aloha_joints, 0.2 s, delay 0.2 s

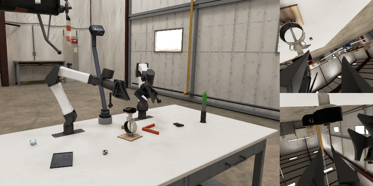R joints 58 -23 129 0 123 5, 329 -35 238, 89 40 -23, -42 90 -6, 22. L joints 29 -19 123 20 71 -53, 378 96 197, 53 -67 -52, 80 20 57, 75. Camera 1438 -815 511, -77 61 -17, 62 79 2
[0.514, -0.336, 2.143, 0.345, 1.246, -0.931, 1.00, 1.015, -0.408, 2.250, 0.003, 2.143, 0.093, 0.29]

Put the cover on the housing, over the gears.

[0.380, -0.269, 2.124, 0.402, 1.291, -0.833, 1.00, 0.843, -0.408, 2.043, 0.393, 1.907, -0.015, 1.00]
